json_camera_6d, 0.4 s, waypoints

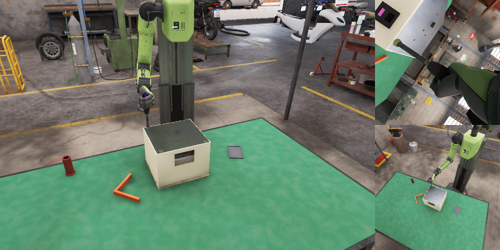R -232 -80 1168, -49 48 -73, 87 28 -40, 0, tips 35 64 102, 20 39 67, 6 37 67, -9 35 61. Base. Camera 846, 1 -87 -49
{"arm": {"position": [-0.232, -0.080, 1.168], "rotation": [-0.014, 0.830, 0.558, 0.874, 0.281, -0.396], "gripper": 0.000, "thumb": [0.035, 0.064, 0.102], "index": [0.020, 0.039, 0.067], "middle": [0.006, 0.037, 0.067], "ring": [-0.009, 0.035, 0.061]}, "base": [0.000, 0.000, 0.000]}

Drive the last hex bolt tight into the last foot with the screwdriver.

{"arm": {"position": [-0.232, -0.074, 1.167], "rotation": [-0.020, 0.828, 0.561, 0.872, 0.289, -0.395], "gripper": 0.000, "thumb": [0.034, 0.065, 0.102], "index": [0.022, 0.046, 0.058], "middle": [0.006, 0.045, 0.062], "ring": [-0.010, 0.044, 0.053]}, "base": [0.000, 0.000, -0.001]}
